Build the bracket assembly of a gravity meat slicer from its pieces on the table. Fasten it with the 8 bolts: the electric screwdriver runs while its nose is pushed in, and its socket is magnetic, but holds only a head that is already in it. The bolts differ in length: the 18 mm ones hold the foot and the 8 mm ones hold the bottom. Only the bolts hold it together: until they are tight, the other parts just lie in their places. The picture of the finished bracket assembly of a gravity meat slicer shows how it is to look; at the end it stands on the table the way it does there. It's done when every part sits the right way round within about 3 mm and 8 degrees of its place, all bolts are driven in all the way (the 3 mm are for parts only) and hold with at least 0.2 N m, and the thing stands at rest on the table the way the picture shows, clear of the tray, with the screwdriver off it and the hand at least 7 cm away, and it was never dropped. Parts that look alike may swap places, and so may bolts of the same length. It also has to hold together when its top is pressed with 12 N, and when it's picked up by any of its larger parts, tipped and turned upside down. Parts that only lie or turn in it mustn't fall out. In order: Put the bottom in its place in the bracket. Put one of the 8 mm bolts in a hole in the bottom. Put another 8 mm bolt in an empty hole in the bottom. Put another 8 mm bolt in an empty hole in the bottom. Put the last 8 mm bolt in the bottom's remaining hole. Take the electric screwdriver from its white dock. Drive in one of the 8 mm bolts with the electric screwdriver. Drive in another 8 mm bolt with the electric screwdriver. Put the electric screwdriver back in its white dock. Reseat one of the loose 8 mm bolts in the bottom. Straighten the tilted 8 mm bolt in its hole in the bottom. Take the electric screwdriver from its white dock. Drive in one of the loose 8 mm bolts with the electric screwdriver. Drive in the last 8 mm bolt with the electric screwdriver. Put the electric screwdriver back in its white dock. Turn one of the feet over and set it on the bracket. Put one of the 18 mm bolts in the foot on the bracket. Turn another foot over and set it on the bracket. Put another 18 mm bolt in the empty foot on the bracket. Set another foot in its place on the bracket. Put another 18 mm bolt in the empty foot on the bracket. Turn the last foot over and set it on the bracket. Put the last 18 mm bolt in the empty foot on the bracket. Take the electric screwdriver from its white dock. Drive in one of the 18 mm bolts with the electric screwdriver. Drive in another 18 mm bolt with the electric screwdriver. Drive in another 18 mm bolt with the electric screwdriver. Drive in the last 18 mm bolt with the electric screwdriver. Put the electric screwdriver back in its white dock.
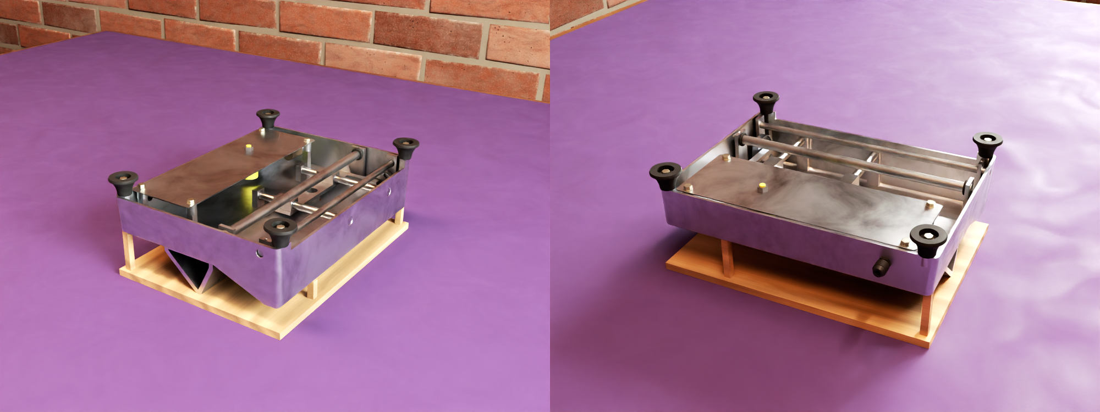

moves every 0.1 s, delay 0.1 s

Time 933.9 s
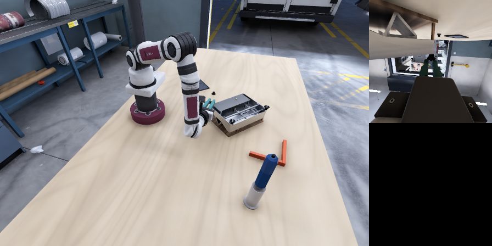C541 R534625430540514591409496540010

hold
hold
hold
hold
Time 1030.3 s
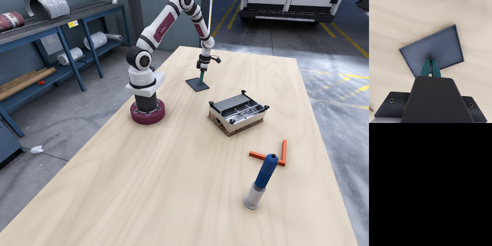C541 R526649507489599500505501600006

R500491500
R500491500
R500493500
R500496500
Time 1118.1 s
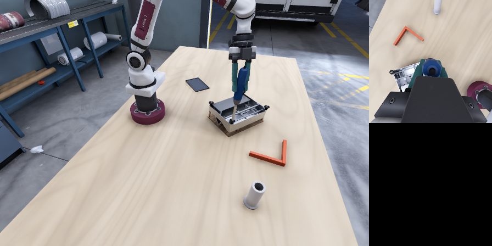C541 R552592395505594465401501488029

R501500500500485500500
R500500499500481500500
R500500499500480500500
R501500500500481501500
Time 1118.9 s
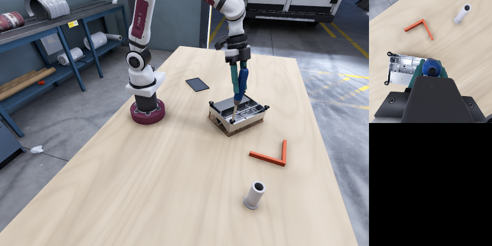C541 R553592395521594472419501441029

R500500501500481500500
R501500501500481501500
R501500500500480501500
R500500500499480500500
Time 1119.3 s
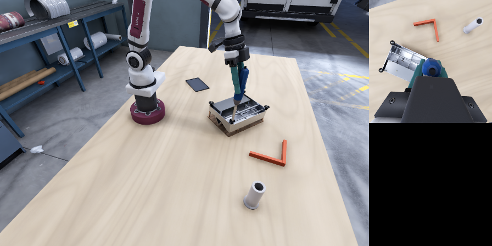C541 R553592396529594480441501419029

R500500500499481500500
R500500501500481500500
R500500501500481500500
R500500500500487500500
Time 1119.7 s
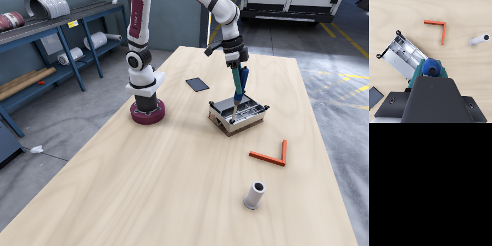C541 R553592396533594488463501407029

hold
R500501500
hold
R500500500
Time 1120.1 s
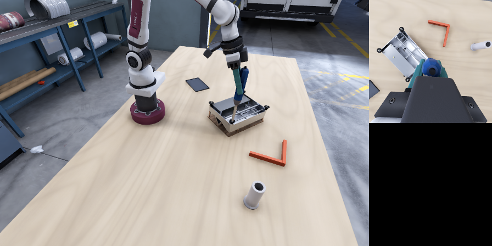C541 R553592396534594490470501404029

hold
hold
hold
hold
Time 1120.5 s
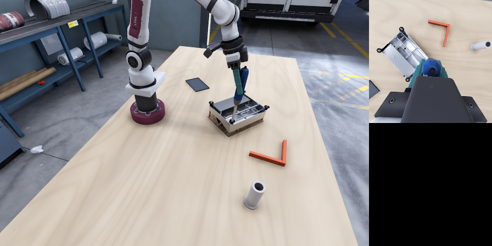C541 R553592396534594490470501405029

hold
hold
hold
hold
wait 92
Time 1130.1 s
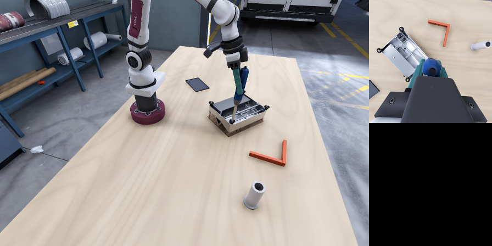C541 R553592396534594490470501405029

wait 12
R501500500
hold
hold
hold
hold
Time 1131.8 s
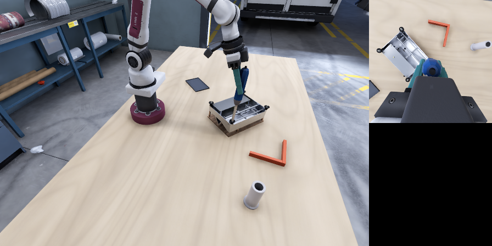C541 R553592396533594490470501405029

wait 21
R500501500
R500503500
R500504500
R500504500
R500504500
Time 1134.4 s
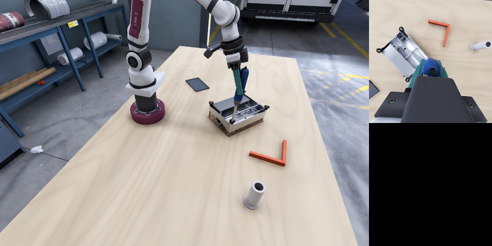C541 R553593396533594490470501405029

hold
R500504500
R500504500
R500504500
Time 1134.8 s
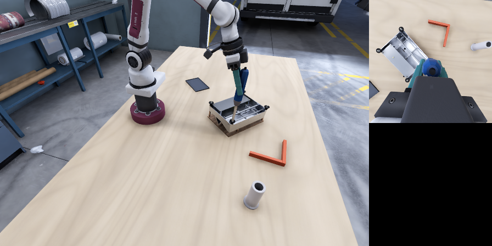C541 R553593396534594490470501405029

hold
hold
hold
R500504500
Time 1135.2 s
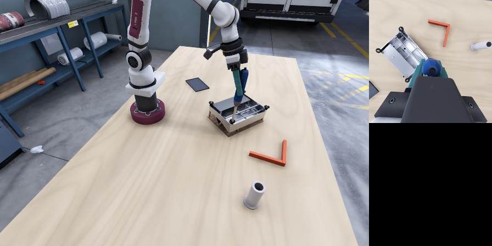C541 R553593396534594490470501405029

hold
hold
hold
hold
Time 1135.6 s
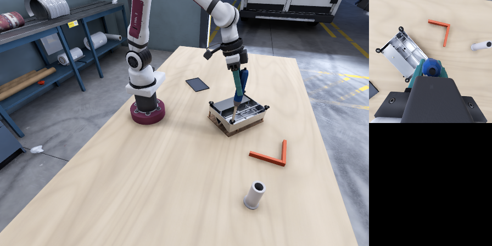C541 R553593396534594490470501404029

hold
hold
hold
hold
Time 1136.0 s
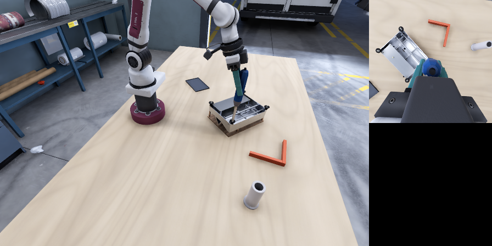C541 R553594396534594490470501404029

R500504500
hold
hold
hold
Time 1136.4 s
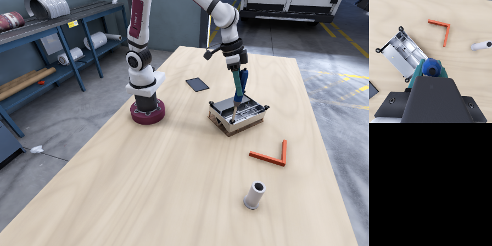C541 R553594396534594490470501404029

hold
hold
hold
R500504500
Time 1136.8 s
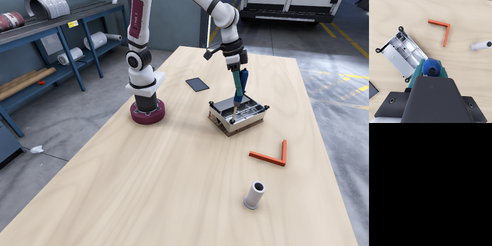C541 R553594396534594490470501404029

hold
hold
hold
hold
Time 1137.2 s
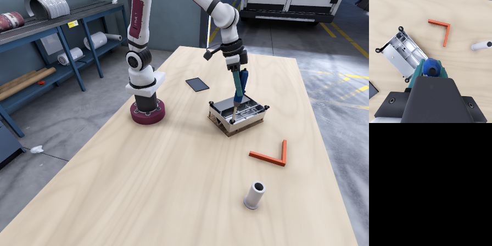C541 R553594396534594490470501404029

hold
R500504500
hold
hold
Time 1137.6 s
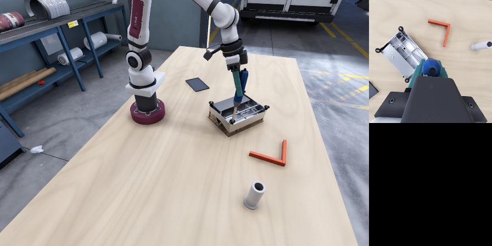C541 R553594396534594490470501404029

hold
hold
hold
R500504500
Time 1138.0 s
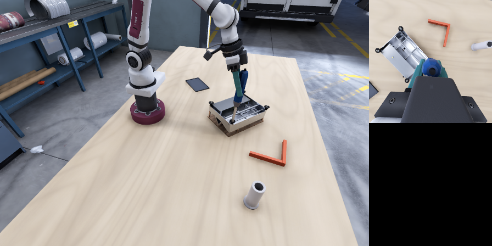C541 R553594396534594490470501404029

hold
hold
hold
hold
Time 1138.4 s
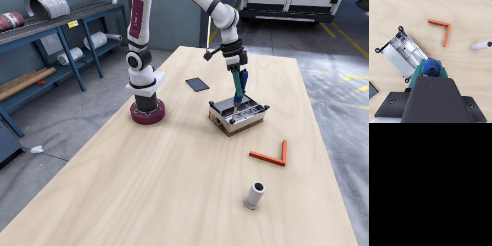C541 R553594396534594490470501405029

hold
R500504500
hold
hold
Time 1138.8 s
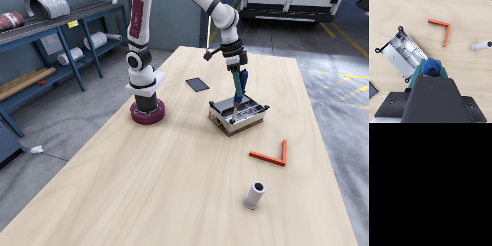C541 R553594396534594490470501404029

hold
hold
hold
R500504500
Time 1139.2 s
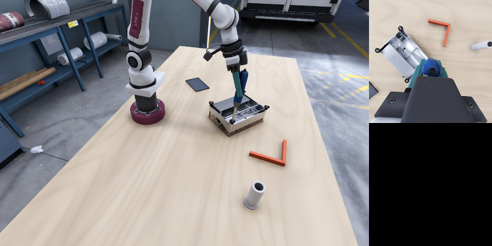C541 R553595396534594490470501405029

hold
hold
hold
hold
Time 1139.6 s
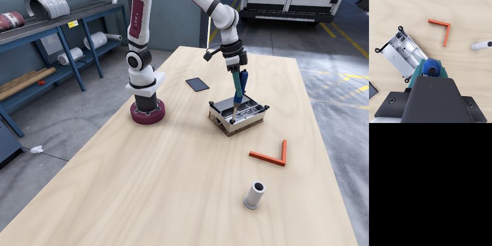C541 R553595396534594490470501404029

hold
hold
hold
hold
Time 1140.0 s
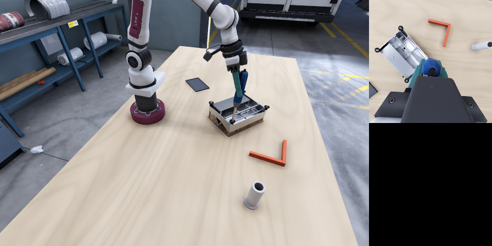C541 R553595396534594490471500404029

hold
R500502500500498500500
R500499500500496500500
R500495500500496500500
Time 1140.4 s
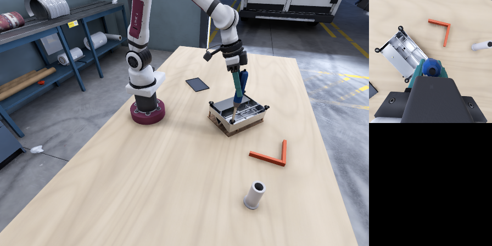C541 R553595396534594490471501404029

R500492500
R501491500
hold
R500498500
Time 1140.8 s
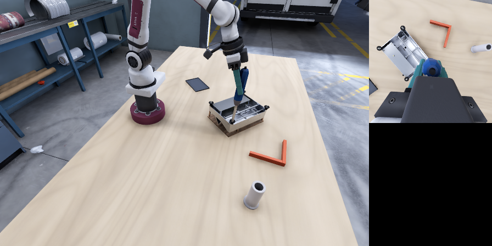C541 R553592396534594492475501403029

hold
hold
hold
hold
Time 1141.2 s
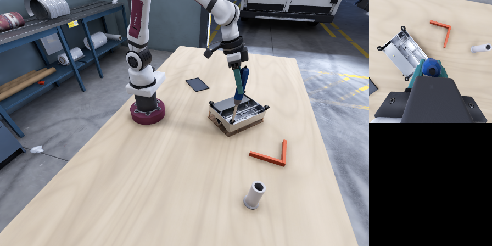C541 R553592396534594492475501403029

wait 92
R499494501
R498488503500501500500
R493488512500505500500
R487492524500509500500
R481495536500512500500
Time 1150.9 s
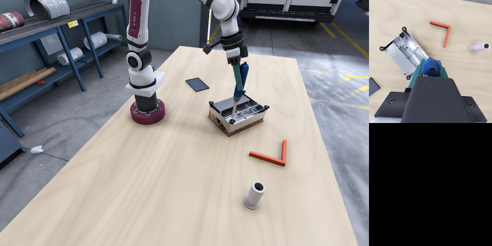C541 R552589398534594491472501404029

R476495544500515500500
R476496544501515500500
R478498540501514500500
R483500532501511501500
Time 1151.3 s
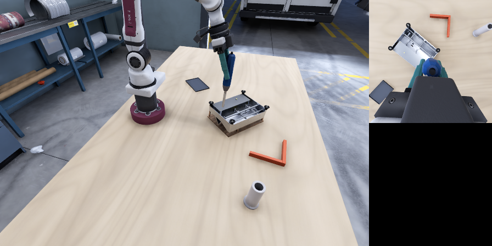C541 R543586414532593483453500412029

R487500524501508501500
R491500517501505500500
R493500512501504500500
R495499508501503500500
